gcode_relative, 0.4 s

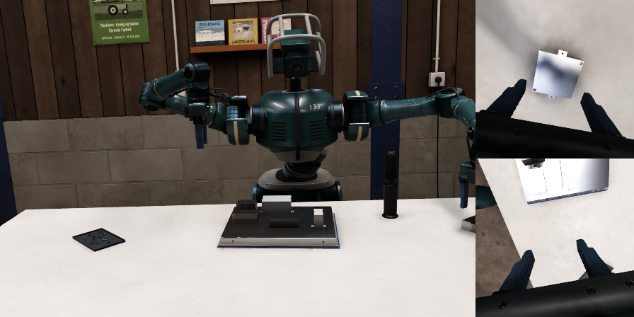R 390 -298 1017, 0 0 -100, 100 0 0, 66. L 504 477 827, 0 -1 -100, 81 58 -1, 86. Base. Camera 1829 -71 1279, -97 -8 -21, -7 100 -5

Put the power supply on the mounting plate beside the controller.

T2 G91 G1 X0.1 Y0.8 Z-2.2 A0.2 B-0.1 C0.0 S87.9
